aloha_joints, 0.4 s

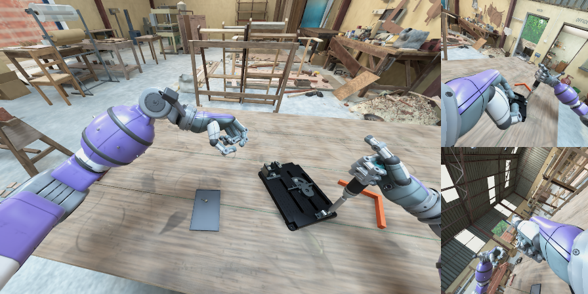R joints 27 39 15 102 135 -65 12, 438 -230 272, -18 97 14, 98 16 13, 0, tips 54 100 78, 22 36 61, 5 32 58, -12 29 54. L joints 76 41 -37 108 102 -65 28, 452 15 266, -49 -66 -58, -79 61 -3, 5, tips 18 -32 106, 18 -62 108, 6 -44 74, -10 -40 66. Torso joints 393. Base. Head 10 42. Camera 181 15 519, 73 13 -67, 18 -98 0
[1.324, 0.711, -0.643, 1.892, 1.776, -1.142, 0.489, 0.05, 0.018, -0.032, 0.106, 0.018, -0.062, 0.108, 0.006, -0.044, 0.074, -0.010, -0.040, 0.066, 0.475, 0.673, 0.269, 1.773, 2.356, -1.141, 0.217, 0.00, 0.054, 0.100, 0.078, 0.022, 0.036, 0.061, 0.005, 0.032, 0.058, -0.012, 0.029, 0.054, 0.393, 0.000, 0.000, 0.000, 0.178, 0.734]

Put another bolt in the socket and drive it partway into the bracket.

[1.324, 0.711, -0.643, 1.893, 1.776, -1.142, 0.489, 0.06, 0.017, -0.032, 0.106, 0.018, -0.061, 0.108, 0.006, -0.044, 0.073, -0.010, -0.041, 0.066, 0.483, 0.674, 0.261, 1.772, 2.350, -1.137, 0.217, 0.00, 0.054, 0.100, 0.078, 0.022, 0.038, 0.060, 0.005, 0.036, 0.056, -0.011, 0.032, 0.051, 0.393, 0.000, 0.000, 0.000, 0.177, 0.734]
